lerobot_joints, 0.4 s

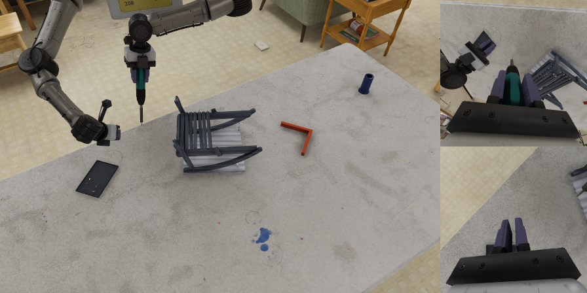R joints 62 34 -76 66 104 -95 51, 535 -214 120, -49 35 -79, 40 90 16, 10. L joints 97 12 -98 103 -95 70 -79, 470 -79 307, 17 -22 -96, -12 96 -24, 30. Torso joints 374. Base. Camera 1458 -31 1064, -62 14 -77, 25 97 -2
{"right_j1.pos": 62.5, "right_j2.pos": 33.5, "right_j3.pos": -75.6, "right_j4.pos": 66.1, "right_j5.pos": 104.3, "right_j6.pos": -95.3, "right_j7.pos": 50.6, "right_grip.pos": 11, "left_j1.pos": 97.1, "left_j2.pos": 12.0, "left_j3.pos": -97.9, "left_j4.pos": 103.0, "left_j5.pos": -95.5, "left_j6.pos": 69.5, "left_j7.pos": -79.1, "left_grip.pos": 32, "t1.pos": 374.2, "forward.pos": 0.0, "left.pos": 0.0, "turn_left.pos": 0.0}

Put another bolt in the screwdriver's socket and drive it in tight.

{"right_j1.pos": 64.2, "right_j2.pos": 32.8, "right_j3.pos": -77.6, "right_j4.pos": 62.8, "right_j5.pos": 93.0, "right_j6.pos": -92.5, "right_j7.pos": 22.2, "right_grip.pos": 14, "left_j1.pos": 97.9, "left_j2.pos": 12.1, "left_j3.pos": -97.8, "left_j4.pos": 88.1, "left_j5.pos": -89.7, "left_j6.pos": 73.4, "left_j7.pos": -75.9, "left_grip.pos": 0, "t1.pos": 376.1, "forward.pos": 0.0, "left.pos": 0.0, "turn_left.pos": 0.0}
